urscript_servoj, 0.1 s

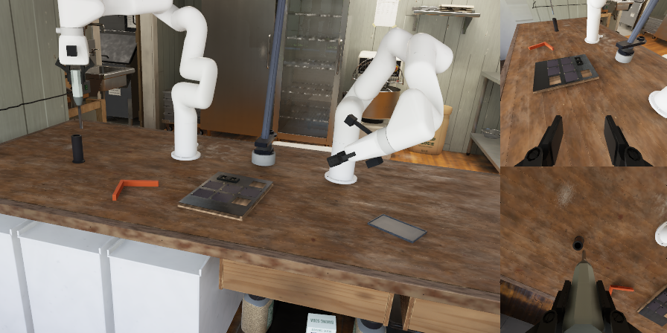R joints -14 -17 -34 113 -10 81 106, 299 -664 338, -1 0 -100, -48 88 0, 34. L joints 93 -28 -110 119 19 87 -130, 419 329 200, -33 -77 -54, -92 39 0, 56. Camera 1652 373 604, -91 -24 -35, -27 96 5
servoj([-0.2507, -0.2886, -0.5945, 1.9667, -0.1705, 1.4192, 1.8422]) # right
rq_move(159) # right
servoj([1.6222, -0.4904, -1.9191, 2.0807, 0.3229, 1.5195, -2.2761]) # left
rq_move(95) # left

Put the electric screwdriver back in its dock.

servoj([-0.2739, -0.2287, -0.6233, 1.9451, -0.1477, 1.3787, 1.8892]) # right
rq_move(255) # right
